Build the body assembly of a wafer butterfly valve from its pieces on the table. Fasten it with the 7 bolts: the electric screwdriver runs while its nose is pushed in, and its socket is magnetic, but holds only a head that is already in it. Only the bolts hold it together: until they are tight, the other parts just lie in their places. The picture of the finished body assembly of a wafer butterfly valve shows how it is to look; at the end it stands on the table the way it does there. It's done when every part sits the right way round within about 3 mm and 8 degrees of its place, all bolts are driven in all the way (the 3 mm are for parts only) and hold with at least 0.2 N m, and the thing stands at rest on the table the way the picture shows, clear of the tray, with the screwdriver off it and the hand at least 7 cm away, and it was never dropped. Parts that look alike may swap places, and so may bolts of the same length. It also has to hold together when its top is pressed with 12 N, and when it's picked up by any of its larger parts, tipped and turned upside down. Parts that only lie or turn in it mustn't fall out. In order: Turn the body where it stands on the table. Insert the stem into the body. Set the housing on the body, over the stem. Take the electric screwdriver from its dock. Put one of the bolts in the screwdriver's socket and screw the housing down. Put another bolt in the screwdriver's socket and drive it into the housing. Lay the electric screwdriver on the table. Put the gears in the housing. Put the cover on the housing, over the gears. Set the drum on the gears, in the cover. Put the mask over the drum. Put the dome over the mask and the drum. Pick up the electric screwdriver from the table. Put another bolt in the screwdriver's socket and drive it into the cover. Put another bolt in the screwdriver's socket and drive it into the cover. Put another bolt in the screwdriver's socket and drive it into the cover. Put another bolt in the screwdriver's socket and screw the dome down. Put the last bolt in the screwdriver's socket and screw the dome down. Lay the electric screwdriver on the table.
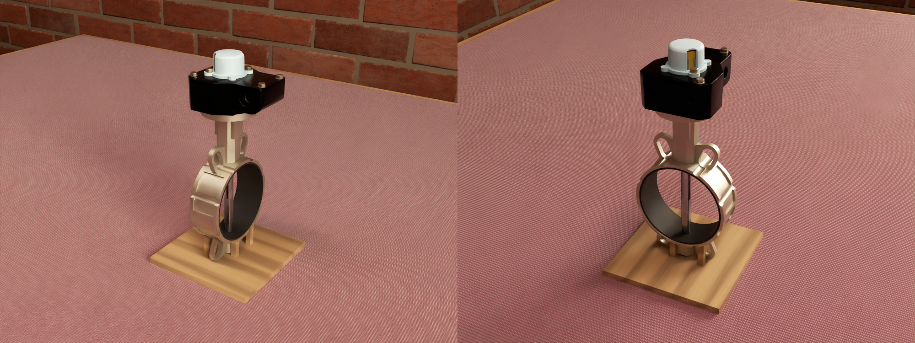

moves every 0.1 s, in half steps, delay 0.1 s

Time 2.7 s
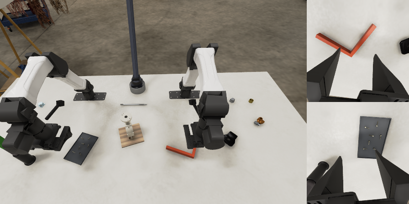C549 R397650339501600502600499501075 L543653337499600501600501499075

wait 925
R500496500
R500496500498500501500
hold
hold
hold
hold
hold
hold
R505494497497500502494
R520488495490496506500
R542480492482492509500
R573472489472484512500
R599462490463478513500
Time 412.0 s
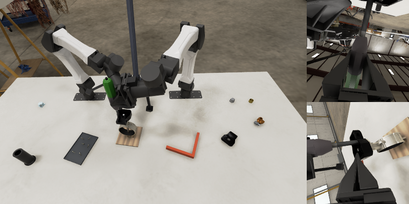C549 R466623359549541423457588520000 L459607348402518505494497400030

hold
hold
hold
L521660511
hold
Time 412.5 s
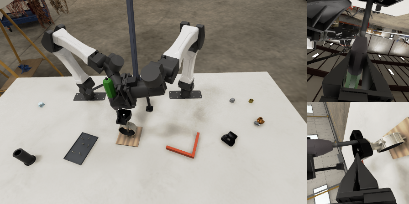C549 R466623359549541423457588520000 L459607348402518505494497400030

L522660513
hold
hold
L522660513
hold
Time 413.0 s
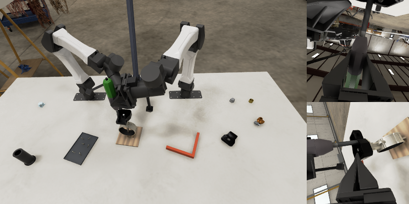C549 R466623359549541423457588520000 L459607348402518505494497400030

hold
L521660511
hold
L521660511
hold
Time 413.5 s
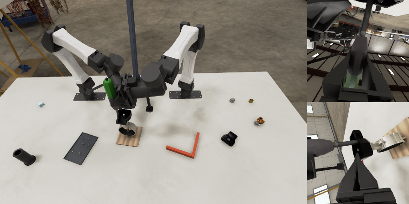C549 R466623359549541423457588520000 L459607348402518505494497400030

hold
L522660513
hold
hold
hold
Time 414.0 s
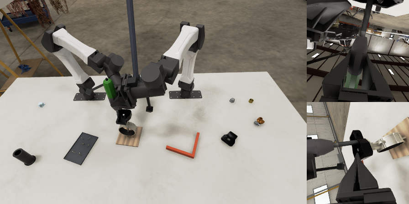C549 R466623359549541423457588520000 L459607348402518505494497400030

L522646513
L522630513547490465500
L521630515
L521634515
L522638517
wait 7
L521636515
L519616512540490469500
L517590509533492473500
L512564504524492478500
L509538499517494485500
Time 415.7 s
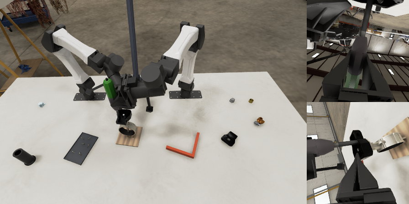C549 R466623359549541423457588520000 L459607348402517505494497400030

L506504499505496492500
L502474499494498501500
L500444500482502509500
L498416501470504516500
L498390504462506523500
L497368507454508528500
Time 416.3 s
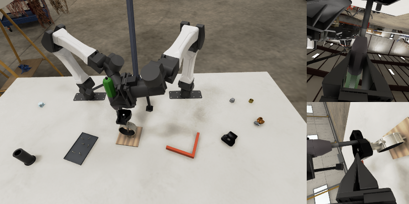C549 R466623359549541423457588520000 L459605348402516505494495400030

L497350511447510532500
L497334514442510535500
L498330515440510536500
L497332514442510535500
L495348508448510531500
L492368502457508526500
L493388500466506521500
L495410496475502513500
L497424495484500508500
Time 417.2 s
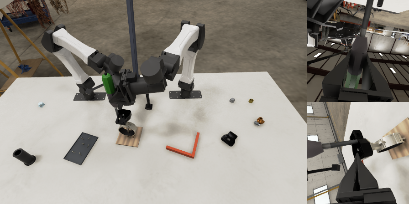C549 R466623359549541423457588520000 L458600348401515506493492401030

L500438496494498501500
L500442496497498499500
L498440497
L497434495
L496430498490502506500
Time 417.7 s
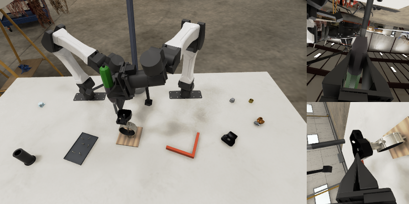C549 R466623359549541423457588520000 L459594348401515505494492400030

L496432498
L497442499486502508500
hold
hold
hold
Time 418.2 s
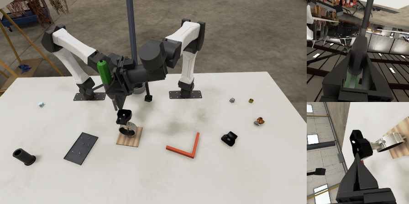C549 R466623359549541423457588520000 L459589348401516505494493400030

hold
hold
hold
hold
hold
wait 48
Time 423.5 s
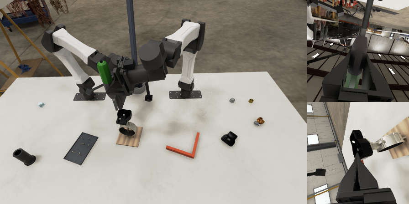C549 R466623359549541423457588520000 L459589348402517505494494400030

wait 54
L495462496
hold
hold
R483566515
R484540516513498518500 L495456499483502510500
R483512519509500511500 L497452502481504511500
R483484522505502504500 L499448503
R473462521503506498500 L501444506480504514500
R446456511509516499500
R423456492514526501500 L499446505
R415474474525532503500
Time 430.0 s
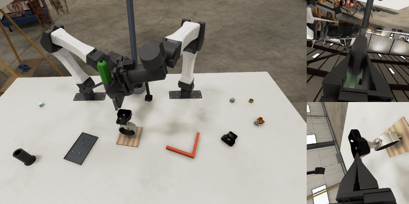C549 R464621361548544424456587522000 L459589348401517505494494400030

R411502464535534507514
R407530458541538510511
R414548461547538512500
R420560464548538511500
R423562469548538506500
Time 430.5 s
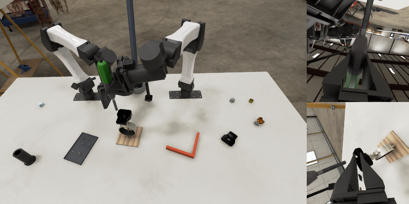C549 R450618354533554422462583541011 L459589348401516505494494400030

R425558475548540502500
R426556481546542498500 L499448510479504512500
R431554485545542494500 L500456523475504508500
R433552489544542492500 L500464539467506503500
R436552494543542490500 L502468555458508500500
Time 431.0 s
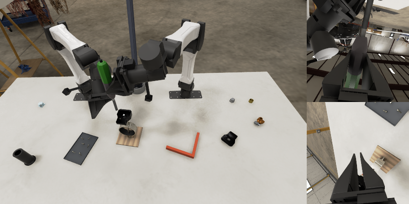C549 R437627347514572432472569567011 L459589348401516505494494400030

R438552497543544490500 L504472572449510496500
R443550502542544489500 L509470585440514494500
R445550505542544489500 L517468588436514494500
R449550507543544486500 L525470585433516493500
R451548511542546484500 L530474582432516492500
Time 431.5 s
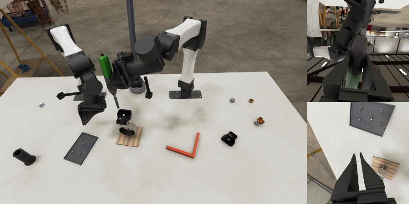C549 R426636344502585447493553585011 L458591357403524507488477403030

R455548511541546483500 L534478577434516491500
R459548513539546484500 L536482576434518491500
R462550514539546484500 L541484573436518490500
R463552513538546482500 L545484571437520491500
R468556512538546482500 L550482568435522492500
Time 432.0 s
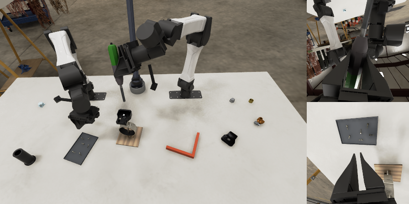C549 R416644344497594466519534592011 L463591371406534507476452415030

R471562510537546480500 L551480565436522494500
R480578510534544479500 L554480563437524496500
R486592508530540480500 L552480560440524496500
R494596506523530484500 L548480553445522498500
R500592504515522486500 L541478545451520499500
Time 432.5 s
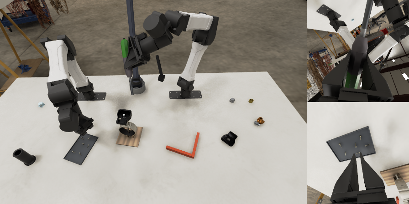C549 R410656345499599486543513589011 L472592383410544507462434435030

R503586505511514491500 L533478536459516501500
R503576505 L525478527465512504500
R504562502504506495500 L517478518471510506500
R501548502 L510476513
R500536500 L505474509
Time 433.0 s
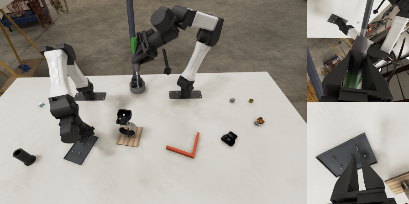C549 R410668347502600494550504587011 L479592390413549507455426450030

R500526500 L499470505483506510500
R501510497499502498500 L494462501485504514500
R500500496497500499500 L490454499485504518500
R499498498 L488452500
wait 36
R499504498
R494516501503502501500
R490526503503504501500
R490530503
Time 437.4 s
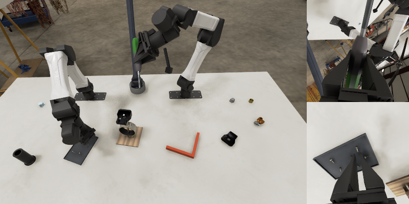C549 R410670346503600493550505587011 L480593390414550506453425453030

R489534504
R490536506
R491536505
R495532503
R495530503503502501500
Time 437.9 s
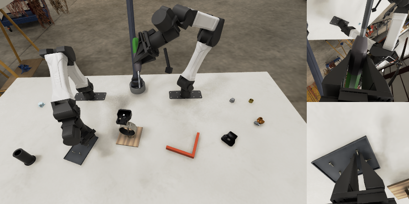C549 R409673346503600493550505586011 L480593390414550506453425453030

R495526503
R495520503
R498508501500500500500
R502500499
R502498499
R502500499500500500500
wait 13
R502500499
hold
R503500501500500500497
R501502502500500500504
